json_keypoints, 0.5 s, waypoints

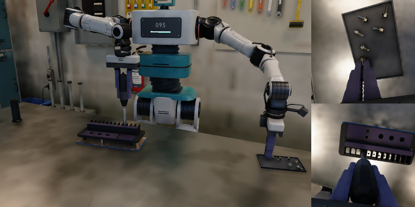R 448 -79 197, 0 0 -100, 1 -100 0, 33. L 479 501 17, -14 0 -99, 99 -1 -14, 4. Base. Camera 1460 332 495, -92 -25 -29, -26 96 0
{"right": {"points": [448.0, -78.8, 317.4, 447.7, -52.8, 197.3, 448.4, -105.7, 197.5]}, "left": {"points": [496.3, 501.0, 136.0, 491.0, 501.1, 15.5, 467.7, 501.4, 18.9]}, "base": [0.0, 0.0, 0.000]}

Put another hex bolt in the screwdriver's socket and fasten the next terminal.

{"right": {"points": [449.5, -83.5, 317.5, 449.4, -73.3, 197.6, 449.6, -93.3, 197.5]}, "left": {"points": [496.0, 501.0, 136.2, 489.2, 501.2, 15.9, 469.1, 501.4, 18.8]}}
